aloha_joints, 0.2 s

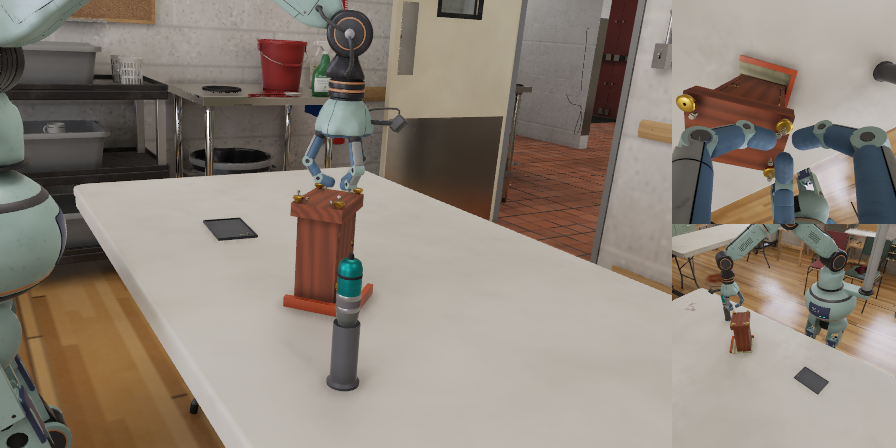R joints 31 42 78 3 56 122, 511 -307 231, 0 1 -100, -90 -43 0, 17, tips 0 -16 132, 14 9 132, -15 8 133. Torso joints 321. Base. Camera -50 -1214 494, 50 81 -29, 86 -51 6
[0.543, 0.735, 1.370, 0.047, 0.978, 2.130, 0.12, 0.000, -0.016, 0.132, 0.014, 0.009, 0.132, -0.015, 0.008, 0.133, 0.321, 0.000, 0.000, 0.000]

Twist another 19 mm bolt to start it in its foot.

[0.544, 0.724, 1.365, 0.046, 0.995, 2.130, 0.12, 0.000, -0.017, 0.132, 0.015, 0.009, 0.132, -0.014, 0.008, 0.132, 0.321, 0.000, 0.000, 0.000]
